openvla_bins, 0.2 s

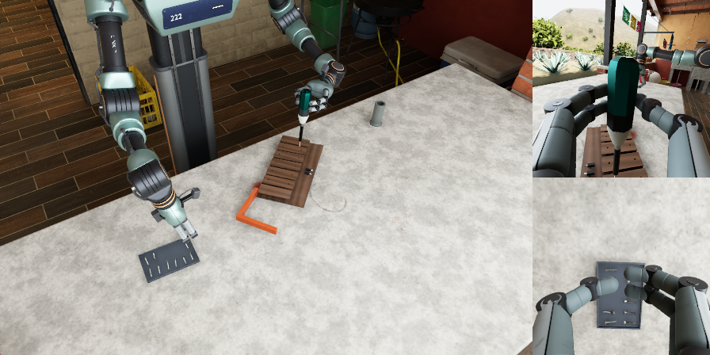R -213 146 1100, 21 61 76, 53 59 -61, 6, tips 0 -12 129, 12 11 130, -12 11 131. L 123 -232 1277, -48 56 -68, -87 -37 32, 27, tips 0 23 145, 12 -21 147, -12 -21 146. Base. Camera 964, 0 -71 -70

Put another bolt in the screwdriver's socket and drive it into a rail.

104 148 115 103 88 123 12 128 128 128 128 128 128 128 128 128 136 122 151 130 128 121 24 128 128 128 128 128 128 128 128 128 128 128 128
